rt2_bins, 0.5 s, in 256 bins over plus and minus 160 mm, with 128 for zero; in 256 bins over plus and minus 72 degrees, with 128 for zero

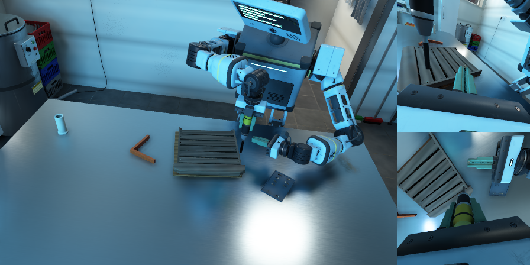R 533 -4 232, 0 0 -100, -3 100 0, 32. L 452 38 114, -20 -97 -15, -98 20 0, 2. Base. Camera 1493 109 937, -74 -24 -63, -36 93 7

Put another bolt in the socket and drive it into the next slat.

0 89 144 169 128 128 125 221 128 128 128 128 128 128 248 128 128 128
